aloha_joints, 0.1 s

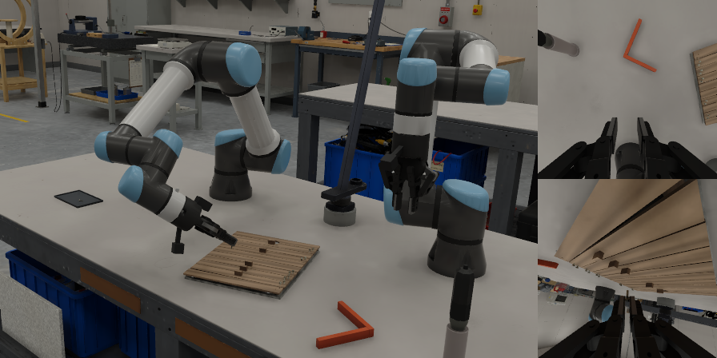R joints 16 40 79 75 51 19, 513 11 95, -69 44 -57, -40 -89 -20, 6. L joints -25 -25 120 96 90 -25, 399 432 271, 1 1 -100, 0 -100 -1, 28. Camera 1555 1042 698, -72 -62 -29, -66 75 3
[-0.430, -0.434, 2.101, 1.671, 1.575, -0.431, 0.32, 0.288, 0.693, 1.381, 1.317, 0.895, 0.332, 0.07]

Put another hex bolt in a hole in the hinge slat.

[-0.432, -0.434, 2.101, 1.670, 1.572, -0.433, 0.32, 0.356, 0.812, 1.200, 1.193, 0.849, 0.365, 0.00]
